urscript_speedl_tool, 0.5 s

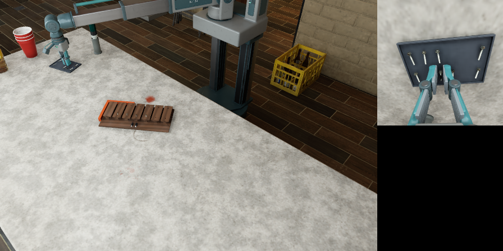R -672 912 1500, 4 100 5, -88 1 48, 10. Base. Camera 936, 0 68 73, 100 0 0

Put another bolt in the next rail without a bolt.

speedl(in_tool([0.000, 0.000, 0.008, 0.00, 0.00, 0.00]), a=5)
rq_move(228)
set_base([0.000, 0.000, 0.000])
